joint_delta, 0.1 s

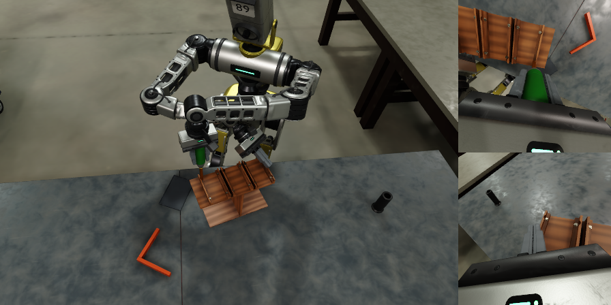R joints 80 13 -95 113 -143 41 51, 360 185 980, 28 81 -52, 94 -33 0, 0. L joints 109 3 -95 63 -74 96 102, 498 -13 1079, 4 4 -100, 67 -74 0, 33. Torso joints 402. Base. Camera 1042 269 1880, -59 -20 -78, -36 93 3

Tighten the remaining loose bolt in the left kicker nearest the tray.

R501498495494509501498505 L496500498501498495499467 B500500500
